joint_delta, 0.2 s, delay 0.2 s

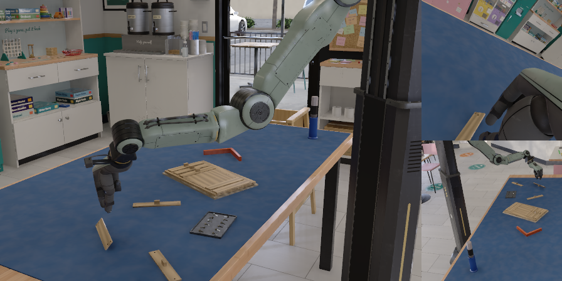R joints -7 33 56 -38 -82 84, 732 -48 97, 4 -2 -100, 29 -96 3, 4, tips 20 40 148, 21 73 150, 8 52 90, -13 48 80. Torso joints 728. Base. Camera 741 1208 637, -23 -93 -28, -97 24 -1

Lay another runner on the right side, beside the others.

R500498503500499499501t500499501i500500500m500500500r500500500 T477 B500500500
